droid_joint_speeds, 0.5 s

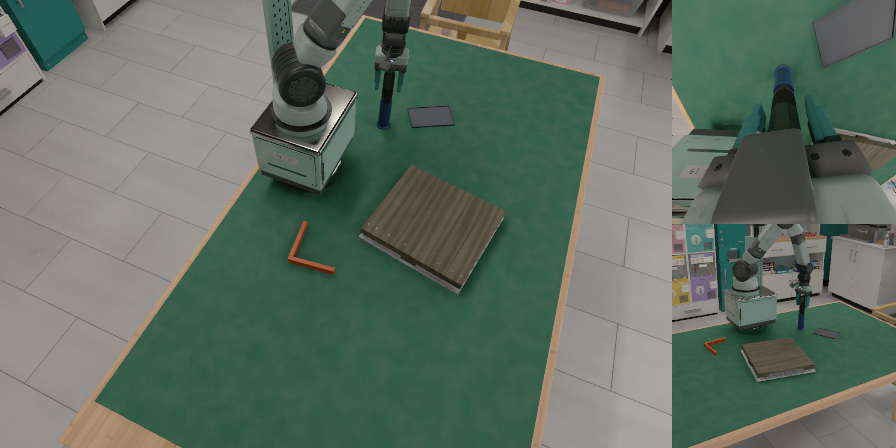R joints -39 32 31 133 -42 25 0, 142 278 164, 0 -1 -100, 96 26 0, 58. Camera 463 -848 1108, -23 51 -83, 91 41 0

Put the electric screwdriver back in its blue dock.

[0.41, -0.33, 0.46, -0.05, 0.48, 0.37, -0.43, 0.38]
